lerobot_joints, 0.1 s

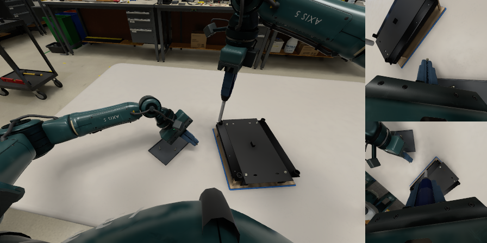R joints 100 17 -82 78 -82 103 -6, 498 -49 1018, 0 0 -100, 93 -36 0, 29. L joints 58 40 -73 101 -88 54 -96, 451 32 812, 3 -69 -72, -59 57 -57, 2. Torso joints 325. Base. Head 10 45. Camera 110 14 1255, 70 12 -71, 17 -98 0
{"right_j1.pos": 100.4, "right_j2.pos": 16.8, "right_j3.pos": -81.9, "right_j4.pos": 78.4, "right_j5.pos": -82.4, "right_j6.pos": 102.5, "right_j7.pos": -5.9, "right_grip.pos": 26, "left_j1.pos": 57.9, "left_j2.pos": 40.4, "left_j3.pos": -72.9, "left_j4.pos": 100.5, "left_j5.pos": -88.1, "left_j6.pos": 53.6, "left_j7.pos": -95.7, "left_grip.pos": 2, "t1.pos": 324.8, "forward.pos": 0.0, "left.pos": 0.0, "turn_left.pos": 0.0, "pan.pos": 10.0, "tilt.pos": 45.0}

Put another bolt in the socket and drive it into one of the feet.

{"right_j1.pos": 101.8, "right_j2.pos": 15.9, "right_j3.pos": -81.4, "right_j4.pos": 81.6, "right_j5.pos": -80.3, "right_j6.pos": 102.9, "right_j7.pos": 9.6, "right_grip.pos": 0, "left_j1.pos": 53.3, "left_j2.pos": 42.1, "left_j3.pos": -69.2, "left_j4.pos": 101.8, "left_j5.pos": -81.7, "left_j6.pos": 48.4, "left_j7.pos": -89.8, "left_grip.pos": 0, "t1.pos": 324.6, "forward.pos": 0.0, "left.pos": 0.0, "turn_left.pos": 0.0, "pan.pos": 10.0, "tilt.pos": 45.0}
